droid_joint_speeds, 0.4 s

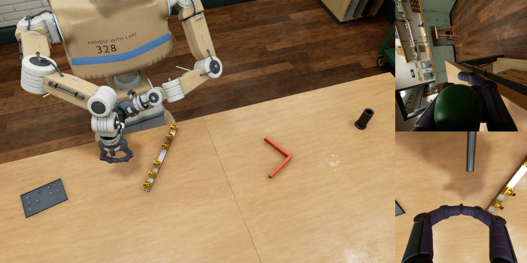R joints 106 7 -115 68 -73 21 79, 473 -155 91, 0 0 -100, 29 96 0, 0, tips 0 -7 129, 0 6 130. L joints 45 9 -68 96 -49 -6 42, 243 -151 69, -22 -88 -42, 9 41 -91, 0, tips 0 1 140, 0 19 72. Torso joints 427. Base. Camera 1150 -151 1131, -54 24 -81, 40 92 1

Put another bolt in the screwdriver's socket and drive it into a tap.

[0.01, -0.04, 0.04, 0.04, -0.01, -0.01, 0.04, 1.00, 0.000, -0.002, 0.003, 0.000, 0.002, 0.003, 0.03, -0.03, 0.00, -0.09, -0.01, 0.05, -0.02, 1.00, 0.000, 0.000, 0.000, 0.000, 0.000, 0.000, 0.000, 0.000, 0.000, 0.000]
